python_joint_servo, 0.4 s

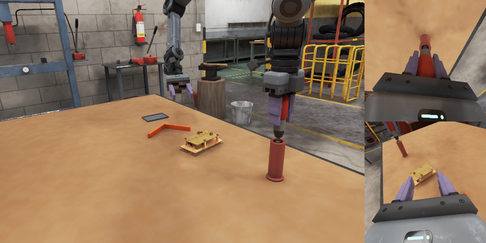R joints 26 59 -92 96 8 24 -146, 322 -141 159, 29 88 -38, 95 -32 0, 60. L joints 76 59 -125 118 -50 -26 -127, 290 302 176, 0 0 -100, -100 -2 0, 34. Torso joints 613. Base. Camera 819 714 400, -47 -82 -33, -86 51 -4
right.servo_j([0.458, 1.023, -1.609, 1.678, 0.140, 0.428, -2.556])
right.gripper.move(0.060)
left.servo_j([1.333, 1.038, -2.177, 2.062, -0.871, -0.461, -2.225])
left.gripper.move(0.034)
torso.move(0.613)
base.move(0.000, 0.000, 0.000)

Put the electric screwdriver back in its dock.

right.servo_j([0.454, 1.015, -1.610, 1.664, 0.143, 0.433, -2.557])
left.servo_j([1.257, 1.019, -2.149, 2.002, -0.824, -0.474, -2.271])
left.gripper.move(0.000)
torso.move(0.617)
